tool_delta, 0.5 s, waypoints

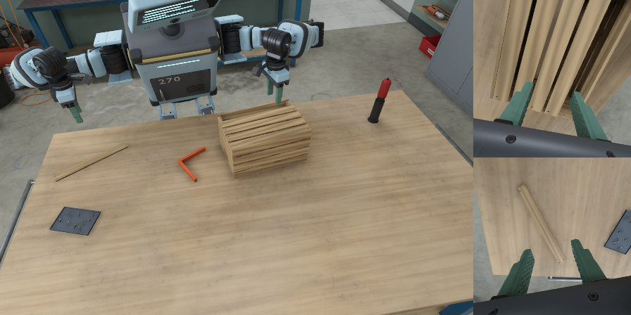R -595 664 860, -1 100 0, 40 1 -92, 52. L 108 664 929, 0 100 0, -40 0 92, 52. Base. Camera 931, -3 73 69, 100 4 0

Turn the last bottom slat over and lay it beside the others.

R500500500500499500500 L500500500 B482444524
